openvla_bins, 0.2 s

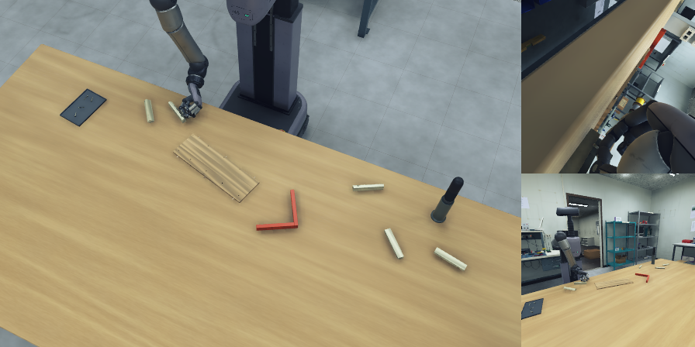R -279 -209 1939, -70 72 1, 66 64 -39, 0, tips 14 32 90, 16 43 92, 5 37 59, -9 34 53. Base. Camera 1552, -1 -53 -85

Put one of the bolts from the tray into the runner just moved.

128 126 126 123 128 128 0 128 128 128 128 128 128 128 128 128 128 128 128 128 128 128
